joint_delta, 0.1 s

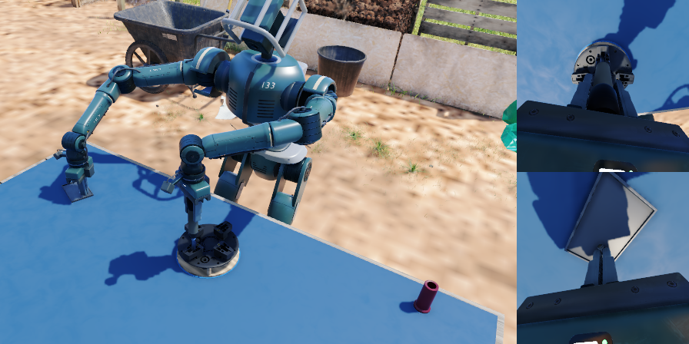R joints 78 59 -105 68 -86 64 77, 495 -462 15, 1 0 -100, -93 -37 0, 3. L joints 104 14 -110 68 -71 80 26, 554 72 209, 1 0 -100, -41 -91 0, 35. Torso joints 377. Base. Camera 1268 615 980, -74 -36 -57, -48 87 7

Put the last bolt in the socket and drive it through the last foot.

R506504501506499507502498 L498501500501500497499466 B500500500
